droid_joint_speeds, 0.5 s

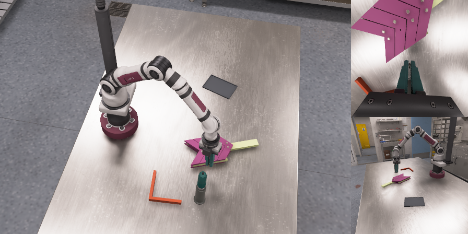R joints 19 43 93 -17 47 79, 434 -164 71, 6 -8 -99, 96 -28 8, 6. Camera 445 -1022 1514, -11 59 -80, 98 19 1

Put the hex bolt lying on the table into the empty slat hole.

[0.35, -0.38, 0.31, 1.28, 0.14, -0.95, 1.00]
